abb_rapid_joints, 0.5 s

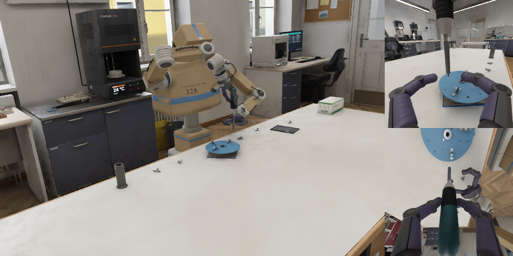R joints 126 19 -103 91 -58 33 3, 434 -58 258, 7 42 -90, -99 16 0, 24, tips 0 -20 145, 0 21 146. L joints 45 31 -94 110 30 -12 131, 414 -34 124, 58 -81 0, -81 -58 1, 42, tips 0 30 131, 0 -29 131. Torso joints 416. Base. Camera 1533 -1213 643, -74 59 -31, 64 77 -7
T_ROB_R: MoveAbsJ [125.6,19.4,-103.5,90.9,-58.4,32.8,3.0], vmax, fine, tool0;
T_ROB_R: g_MoveTo 24.0;
T_ROB_R: Set_thumb [0.0,-20.1,145.3];
T_ROB_R: Set_index [0.0,20.5,145.7];
T_ROB_L: MoveAbsJ [45.3,31.2,-94.1,109.6,30.0,-12.1,131.2], vmax, fine, tool0;
T_ROB_L: g_MoveTo 42.3;
T_ROB_L: Set_thumb [0.0,30.2,130.8];
T_ROB_L: Set_index [0.0,-28.7,131.0];
Set_torso [415.9];
Set_base [0.0,0.0,0.0];

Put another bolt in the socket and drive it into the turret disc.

T_ROB_R: MoveAbsJ [126.6,35.1,-104.8,106.4,-59.7,26.4,9.4], vmax, fine, tool0;
T_ROB_R: g_MoveTo 9.1;
T_ROB_R: Set_thumb [0.0,7.0,132.4];
T_ROB_R: Set_index [0.0,-20.5,122.6];
T_ROB_L: MoveAbsJ [53.6,22.1,-94.0,106.3,19.9,-13.7,138.6], vmax, fine, tool0;
T_ROB_L: g_MoveTo 43.9;
T_ROB_L: Set_thumb [0.0,30.8,129.7];
T_ROB_L: Set_index [0.0,-29.9,131.2];
Set_torso [415.1];
